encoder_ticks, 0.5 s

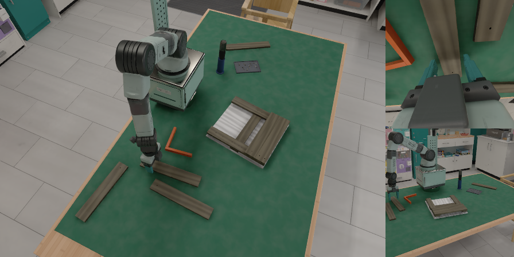R joints 81 54 3 117 -18 9 -64, 82 -425 25, 0 0 -100, 5 -100 0, 66. Camera 463 -848 1108, -23 51 -83, 91 41 0
2969,2666,2084,3381,1846,2154,1315,66

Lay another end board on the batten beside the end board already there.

2967,2676,2082,3376,1846,2148,1316,66
